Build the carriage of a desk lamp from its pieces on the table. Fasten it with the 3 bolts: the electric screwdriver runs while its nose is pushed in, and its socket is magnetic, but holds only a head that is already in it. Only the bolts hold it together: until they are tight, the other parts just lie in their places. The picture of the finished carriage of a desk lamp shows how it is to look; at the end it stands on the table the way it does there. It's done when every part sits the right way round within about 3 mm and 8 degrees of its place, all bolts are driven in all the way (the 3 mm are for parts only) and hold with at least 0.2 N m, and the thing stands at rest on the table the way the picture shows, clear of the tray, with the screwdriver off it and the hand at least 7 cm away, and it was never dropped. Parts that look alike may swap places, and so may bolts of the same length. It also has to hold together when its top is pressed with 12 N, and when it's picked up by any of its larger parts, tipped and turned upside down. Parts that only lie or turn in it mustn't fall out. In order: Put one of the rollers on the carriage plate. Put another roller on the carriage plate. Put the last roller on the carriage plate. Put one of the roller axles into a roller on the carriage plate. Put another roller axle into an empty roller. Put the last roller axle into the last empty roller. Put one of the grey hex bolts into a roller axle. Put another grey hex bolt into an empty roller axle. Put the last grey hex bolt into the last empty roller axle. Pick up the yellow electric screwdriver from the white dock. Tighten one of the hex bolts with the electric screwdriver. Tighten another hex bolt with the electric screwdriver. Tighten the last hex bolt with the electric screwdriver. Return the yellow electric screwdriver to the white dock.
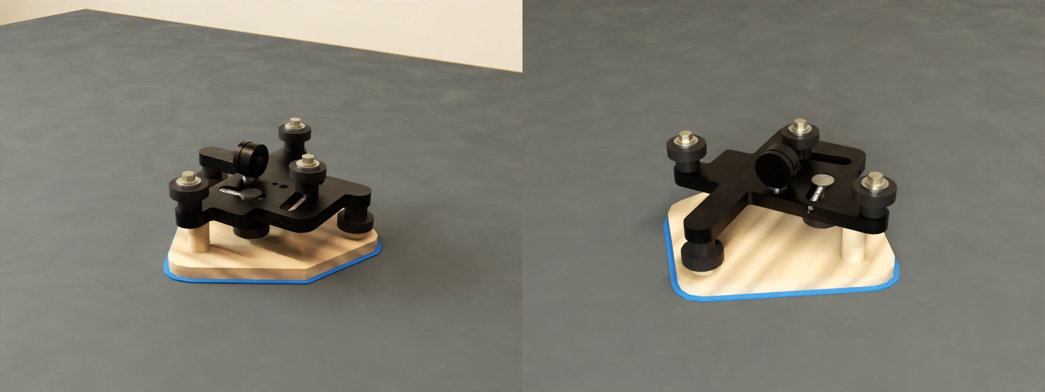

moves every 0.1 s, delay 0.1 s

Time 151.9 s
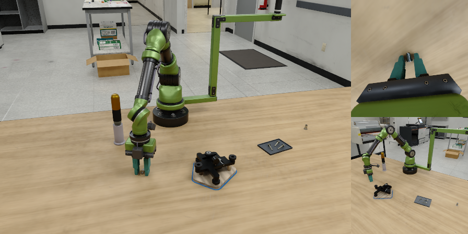C526 R475665460500600500599500483026e489554515

hold
hold
hold
hold
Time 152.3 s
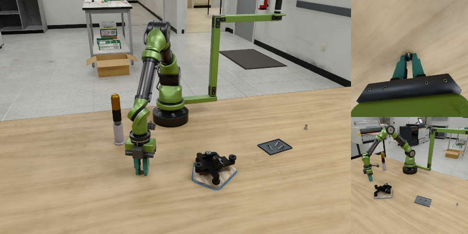C526 R475665460500600500599500483016e489554515

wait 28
R500499500
R500495501
R502491503
R507489511
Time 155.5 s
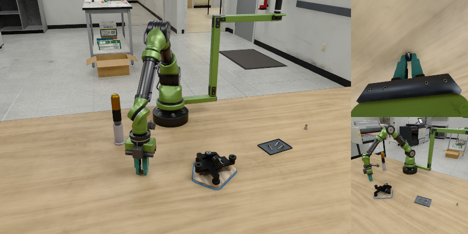C526 R475664460500600500599500483015e489553515

R511490518
R513495521
R512500521
R508506514
